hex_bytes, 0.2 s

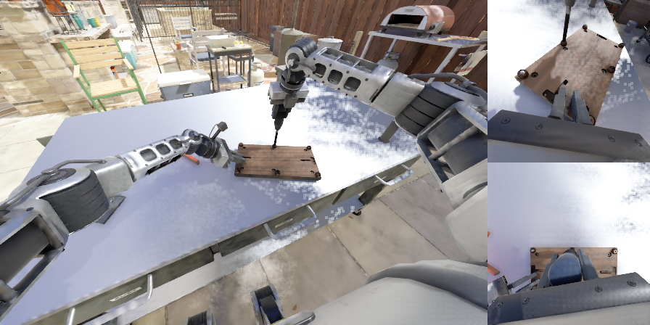R 131 293 541, -5 94 33, 99 0 15, 34. L -8 428 449, 75 60 28, 35 0 -94, 14. Base. Head -18 45. Camera 470, 0 71 71, 100 0 0

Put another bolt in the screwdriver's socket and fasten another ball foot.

8247F679F800800800C7C800800800800800800DFD800800800800800
